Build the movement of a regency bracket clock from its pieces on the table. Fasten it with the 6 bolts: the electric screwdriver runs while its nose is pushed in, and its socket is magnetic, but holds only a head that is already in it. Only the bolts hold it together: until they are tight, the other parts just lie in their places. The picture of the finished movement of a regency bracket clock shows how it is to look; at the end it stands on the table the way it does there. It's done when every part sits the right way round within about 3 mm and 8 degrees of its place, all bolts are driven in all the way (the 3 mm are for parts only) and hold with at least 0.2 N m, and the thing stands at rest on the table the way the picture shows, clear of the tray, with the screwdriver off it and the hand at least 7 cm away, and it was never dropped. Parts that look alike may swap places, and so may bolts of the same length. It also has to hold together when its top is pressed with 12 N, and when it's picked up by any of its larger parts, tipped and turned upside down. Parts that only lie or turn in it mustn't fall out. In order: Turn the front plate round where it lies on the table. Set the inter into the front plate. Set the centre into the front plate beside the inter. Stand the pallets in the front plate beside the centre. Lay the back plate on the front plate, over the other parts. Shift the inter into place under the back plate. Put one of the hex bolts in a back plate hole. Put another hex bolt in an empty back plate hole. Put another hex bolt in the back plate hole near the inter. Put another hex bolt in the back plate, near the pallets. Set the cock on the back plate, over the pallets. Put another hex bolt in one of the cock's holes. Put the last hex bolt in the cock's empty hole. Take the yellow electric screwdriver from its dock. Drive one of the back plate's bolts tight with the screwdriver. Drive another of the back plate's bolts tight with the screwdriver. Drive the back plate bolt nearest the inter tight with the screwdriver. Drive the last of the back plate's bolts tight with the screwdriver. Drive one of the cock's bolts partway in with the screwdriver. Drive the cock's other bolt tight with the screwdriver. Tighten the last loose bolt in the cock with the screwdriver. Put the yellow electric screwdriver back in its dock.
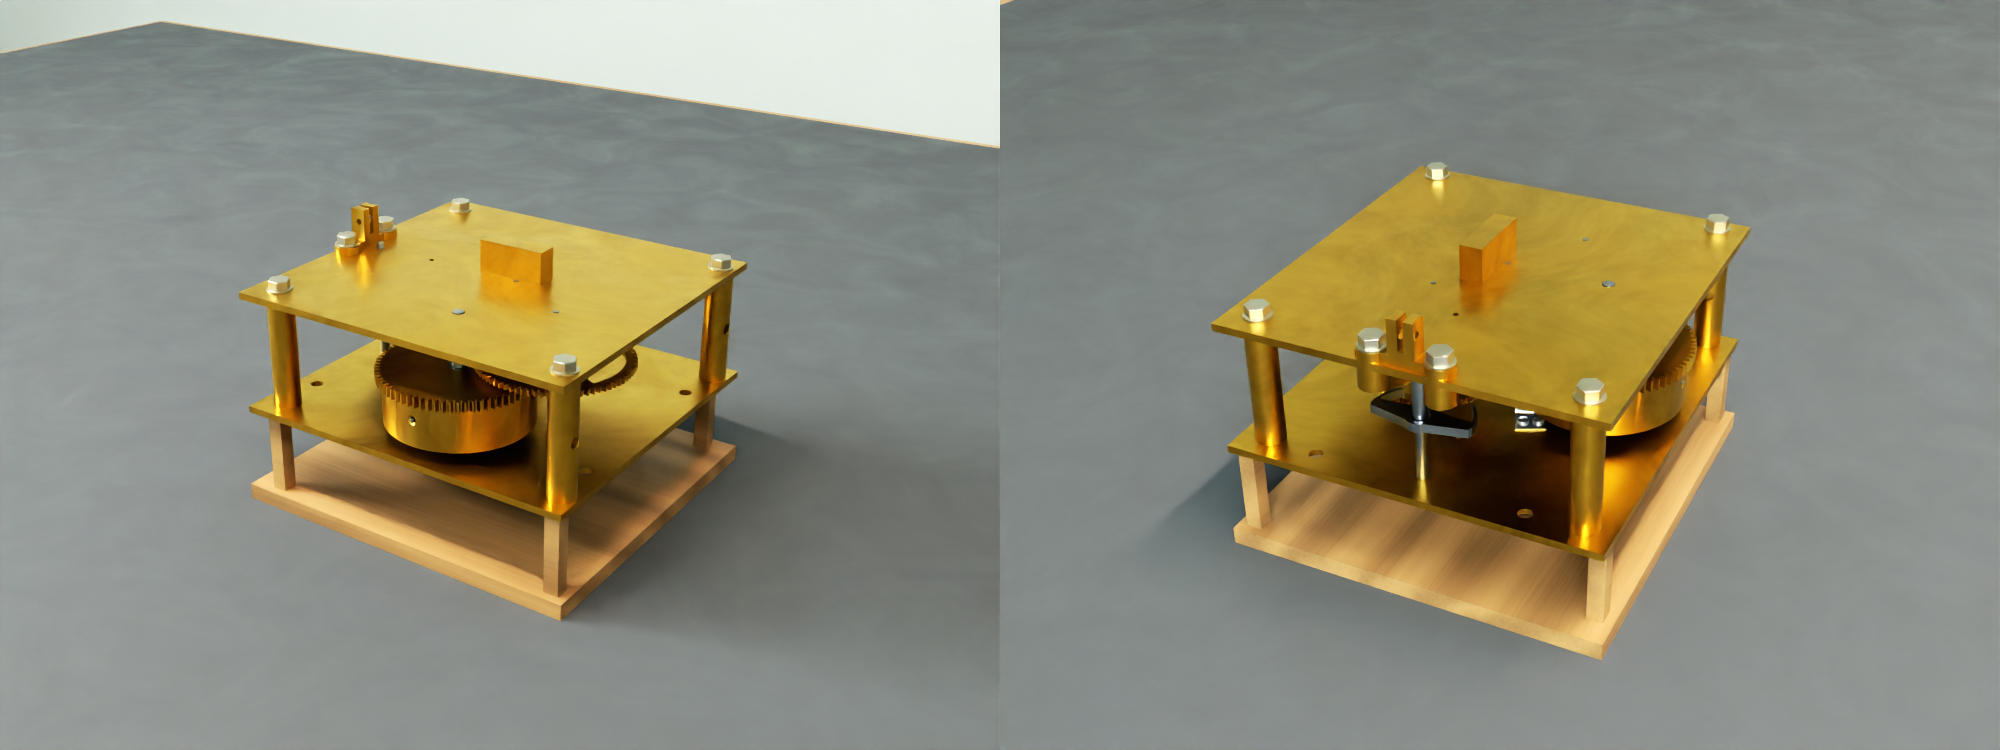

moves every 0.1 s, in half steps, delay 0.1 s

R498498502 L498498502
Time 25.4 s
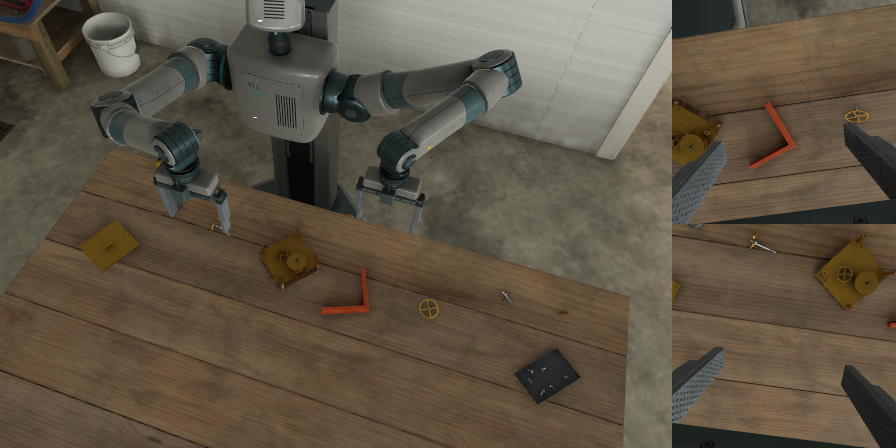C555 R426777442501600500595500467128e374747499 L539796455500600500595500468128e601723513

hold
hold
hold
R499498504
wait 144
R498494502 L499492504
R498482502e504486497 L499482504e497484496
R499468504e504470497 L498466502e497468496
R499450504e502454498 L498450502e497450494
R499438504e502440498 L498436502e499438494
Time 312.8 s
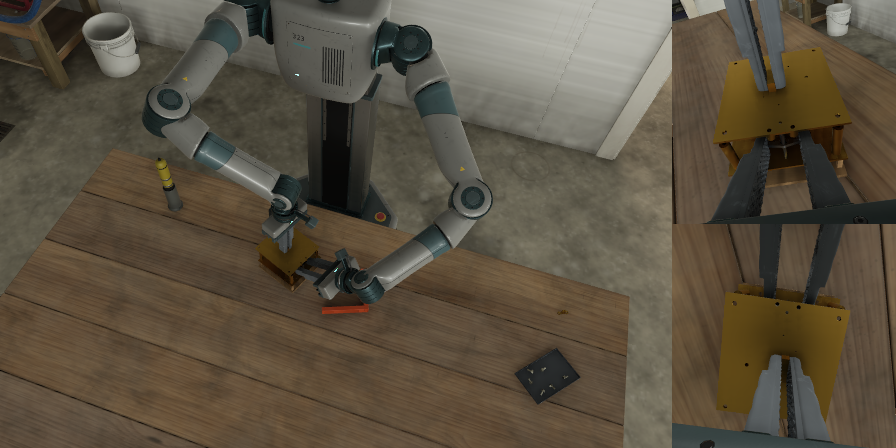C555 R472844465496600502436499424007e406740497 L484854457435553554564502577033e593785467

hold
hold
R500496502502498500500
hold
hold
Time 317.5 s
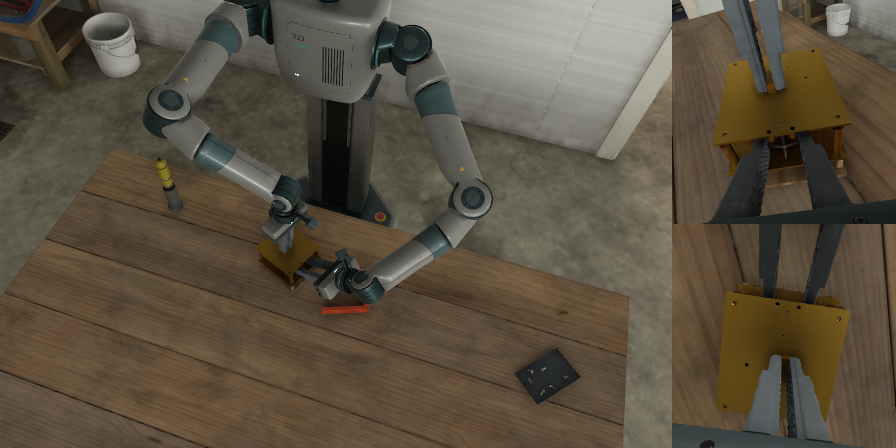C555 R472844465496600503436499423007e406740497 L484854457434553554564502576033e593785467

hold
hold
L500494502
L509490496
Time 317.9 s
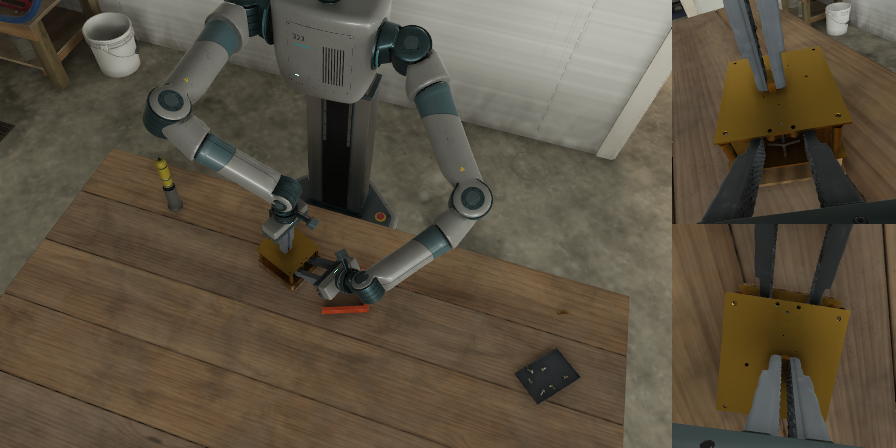C555 R472844465496600503436500423007e406741496 L484854457435553554564501576043e593785467

L518486488
L525480481
L528478476
L528478476
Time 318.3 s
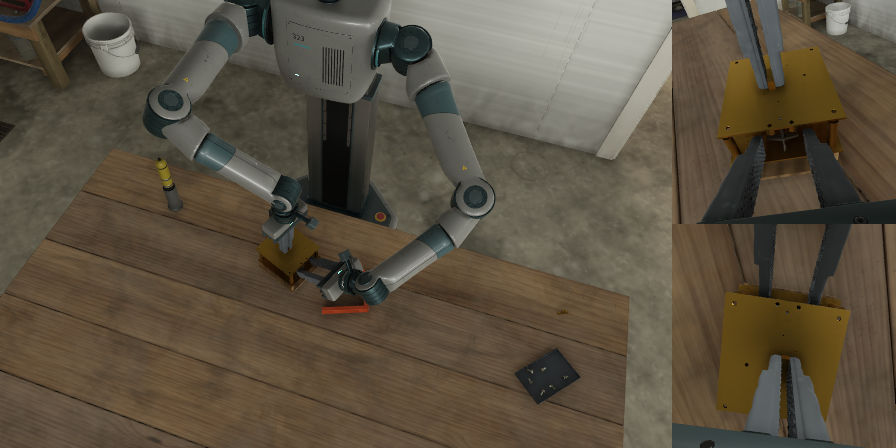C555 R472844465496600503436500423007e406741497 L487852455435553554564501577043e594784467

L526480479
L518486486
hold
hold
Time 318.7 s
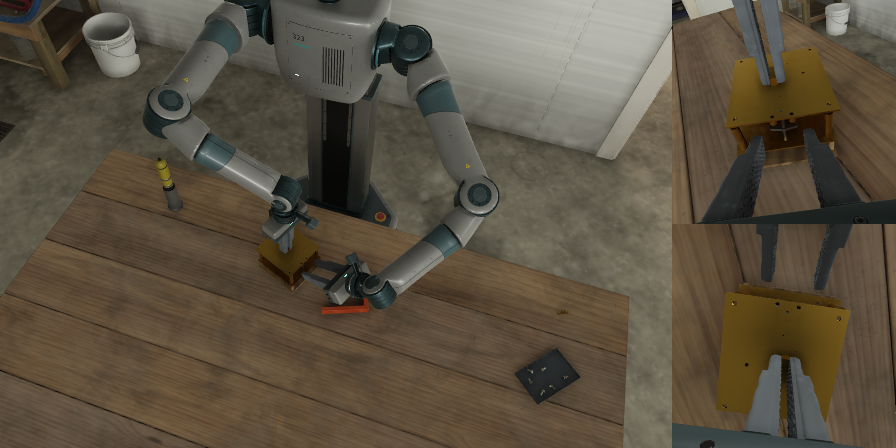C555 R472844465496600503436500423007e406740497 L491850451435553554564501577043e596782467

hold
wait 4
R500496502498500498500
R504496497
R505496495
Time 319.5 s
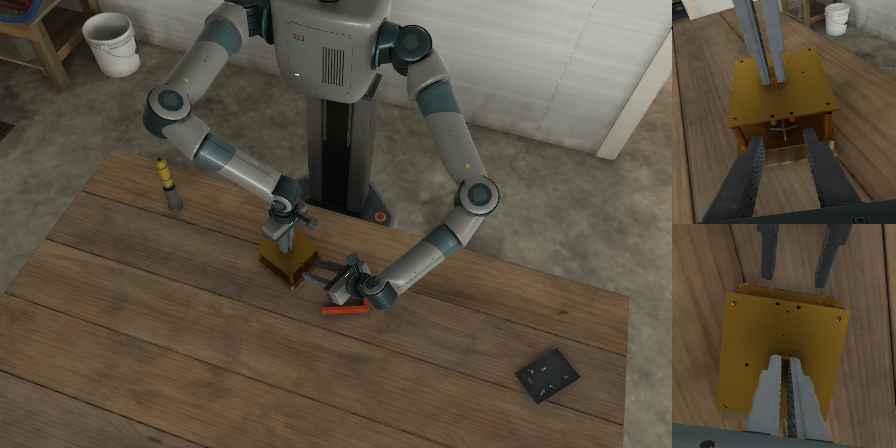C555 R472844465496600503436500423007e406740497 L491849451435553554564501576043e596782467

R507496493498500498500
R505496495
hold
hold
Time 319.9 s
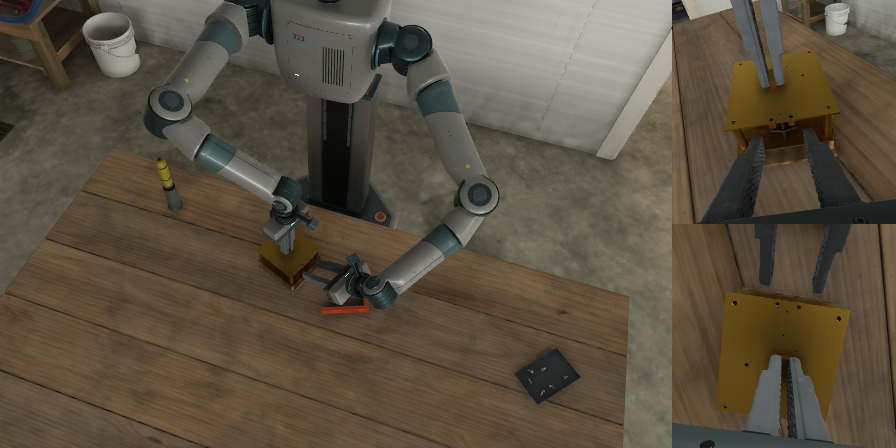C555 R473844464497600502436499423007e406741496 L491850451435553554564501576043e596782467

hold
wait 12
R498498502500502498500
hold
R500498502
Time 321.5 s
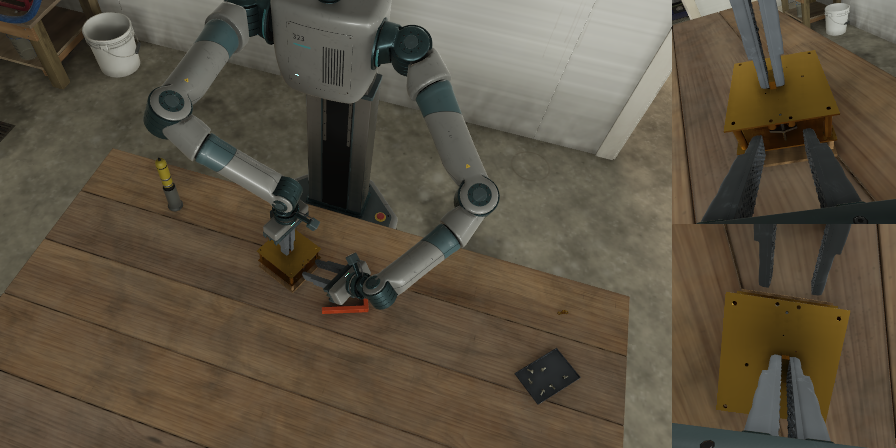C555 R473844463497600502436499423007e406741496 L491850451435553554564501576043e596782467

R500496502498500498500
hold
R499496504
R497496505
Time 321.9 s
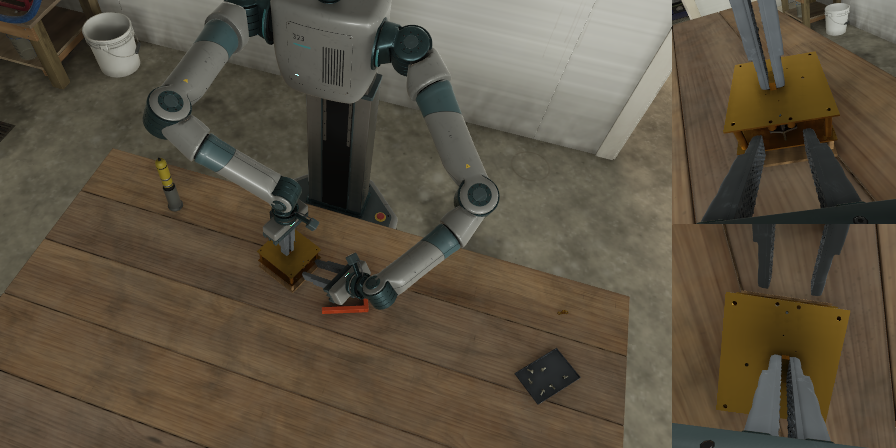C555 R474844463498600501436499424007e406741497 L491850451435553554564501576043e596782467

R495496505
R497496505e502498500
Le491498498
R500496502
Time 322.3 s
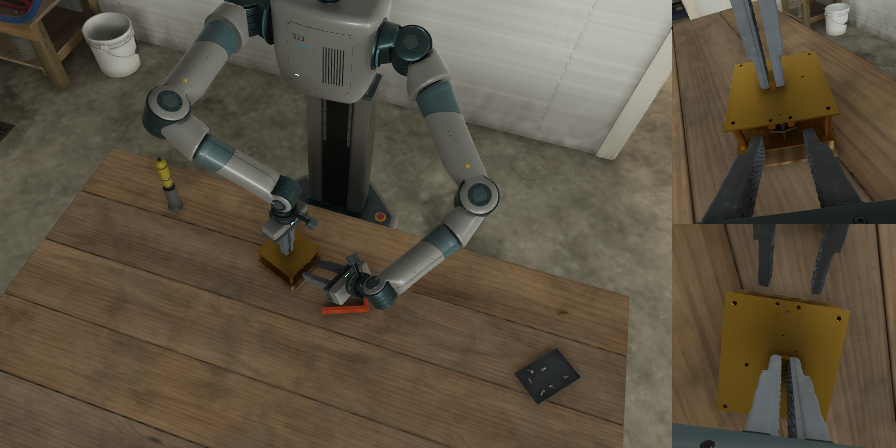C555 R473844464498600501436499423007e405741497 L491850451435553554564501576043e596782467

hold
R502498502
hold
hold
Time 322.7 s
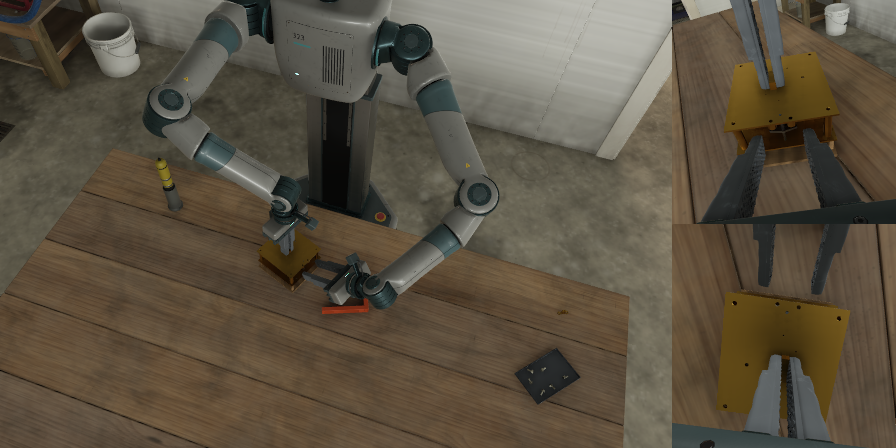C555 R473844464498600501436499424007e406740497 L491849451435553554564501576043e595782466

R498498502
R499498504
hold
hold
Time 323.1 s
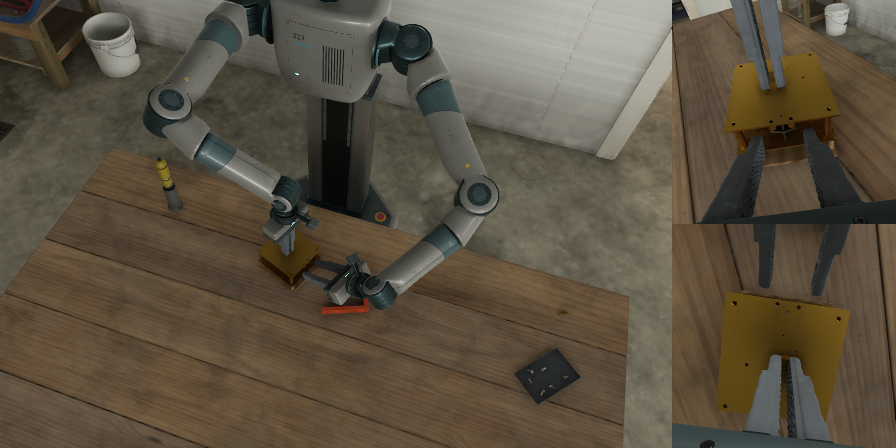C555 R474844463498600501436499424007e406740496 L491850451435553554564501576043e595782466

R499498504502500500500
hold
hold
hold
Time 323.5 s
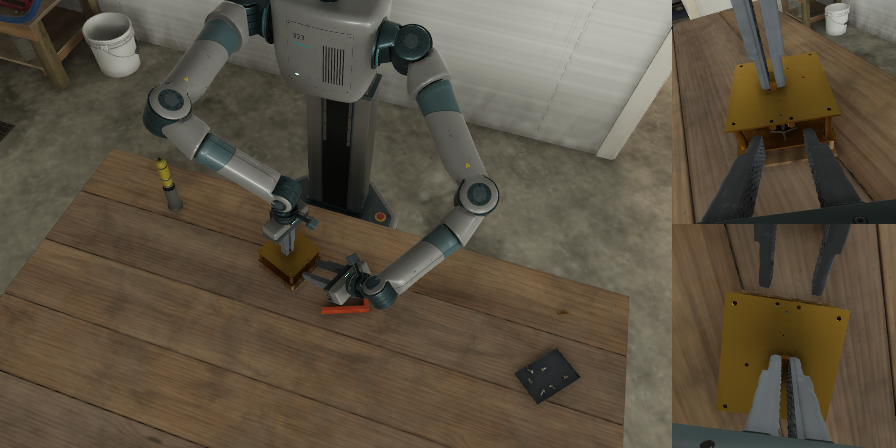C555 R474844464498600501436500424007e406740496 L491849451435553554564501576043e595782466

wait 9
R498498502
hold
R498496500
hold
R498496498
R498496500
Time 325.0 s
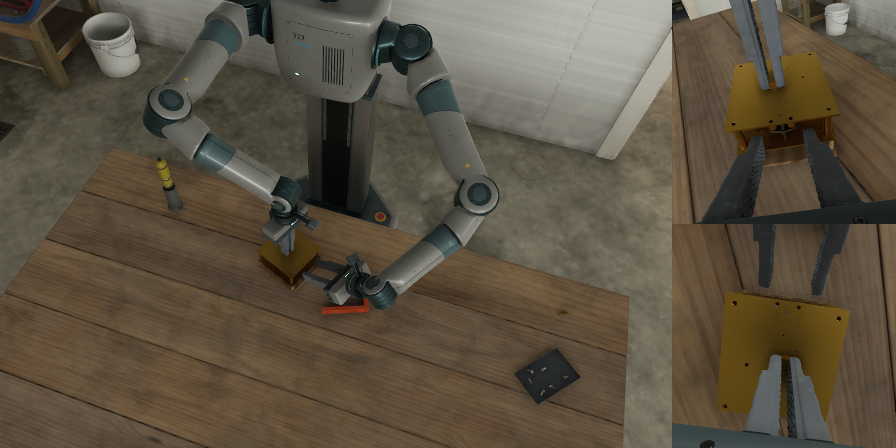C555 R473844463498600502436500424007e406740497 L491850451435553554564501576043e595782466

R496496503
hold
hold
R497496505
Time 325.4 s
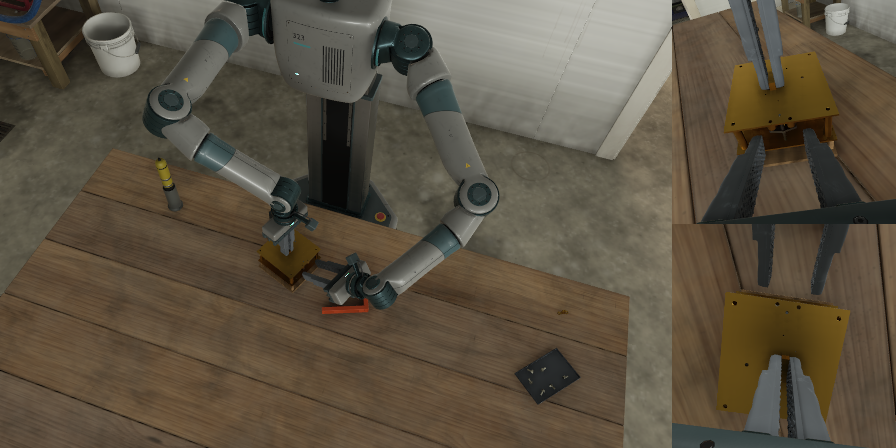C555 R473844463498600502436500423007e406740497 L491849451435553554564501576043e595782466

R499496504
hold
R501496504
hold
R503496504
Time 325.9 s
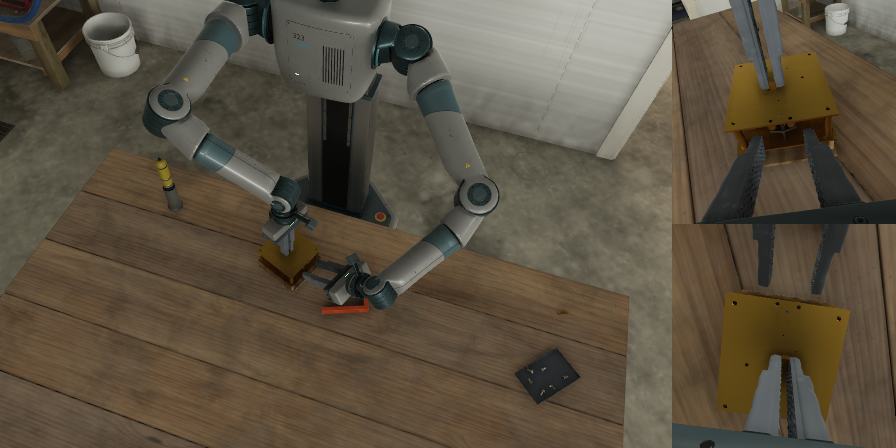C555 R473844463498600501436500424007e406740497 L491850451435553554564501576043e596782466

R500496502
hold
R498496502
hold
hold
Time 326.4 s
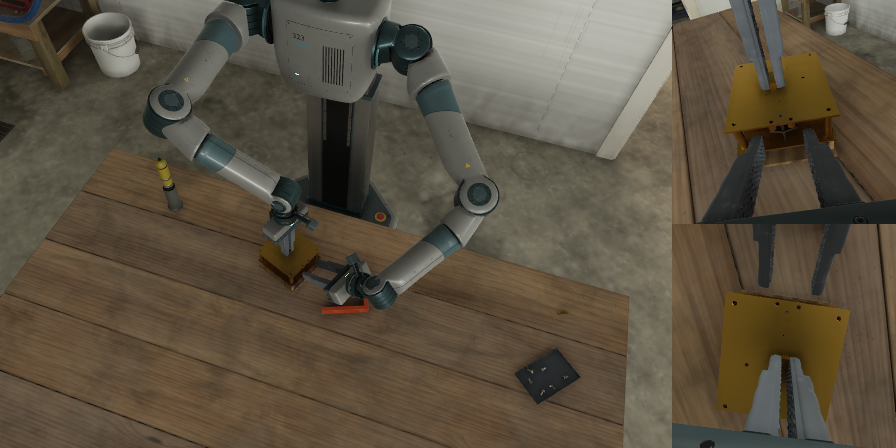C555 R473845463498600502436500424007e406740496 L491849451435553554564501576043e596782466

hold
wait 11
R498498502498500500515
hold
R499500504
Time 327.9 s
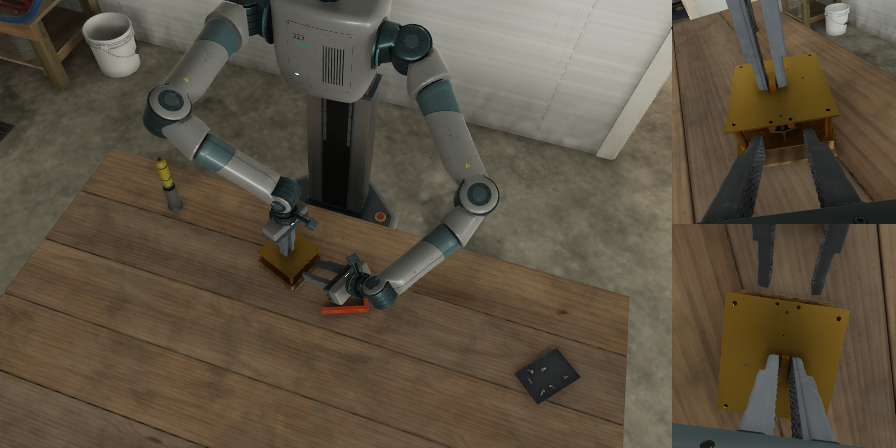C555 R473844463498600501436500424023e406740497 L491849451435553554564501576043e596782466

hold
R499496504
R498484502
R498472502
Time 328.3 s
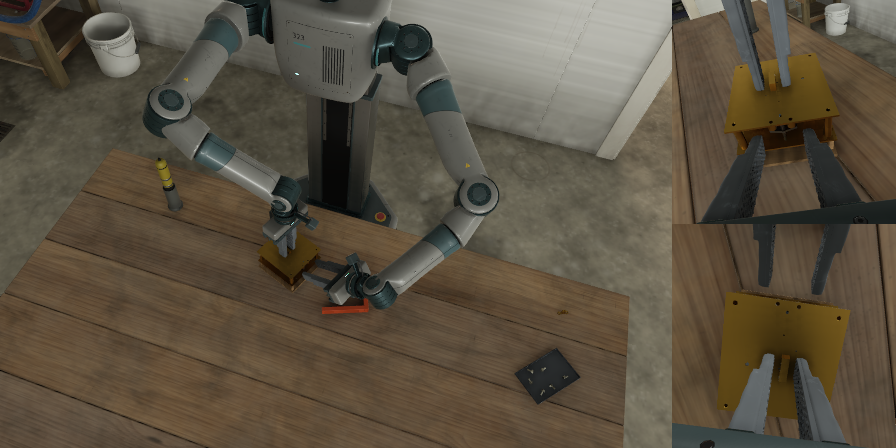C555 R473844464498600501436499423022e406740497 L491850451435553554564501576043e595782466

R498466502
R498470502
R498480502
hold
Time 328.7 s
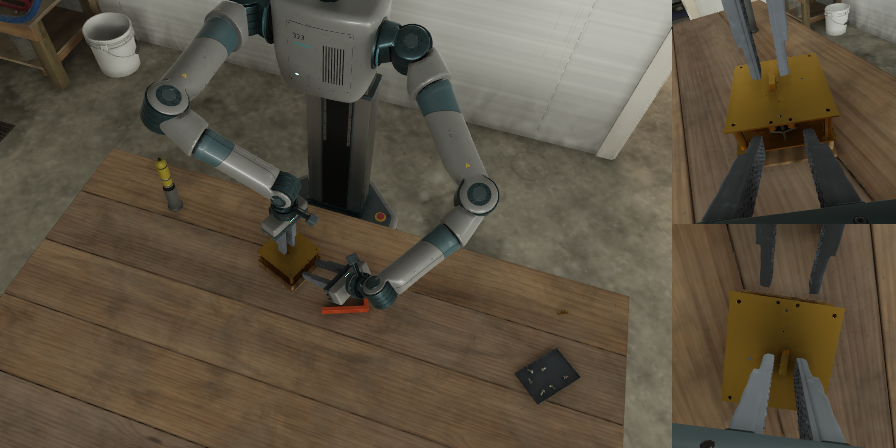C555 R473840464498600501436499423022e405737497 L491849451435553554564501576043e595782466

hold
hold
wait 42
R497496505500500498478
R488490513494498491500
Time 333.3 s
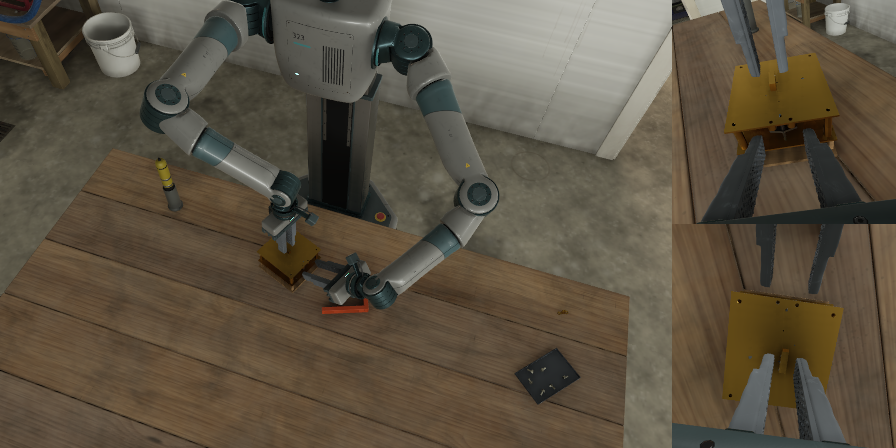C555 R473839463498600501436499424022e405737497 L491849451435553554564501576043e595782466

R476484525486498482500
R461480542475496468500
R450482559470494459500
R443494570464494452500
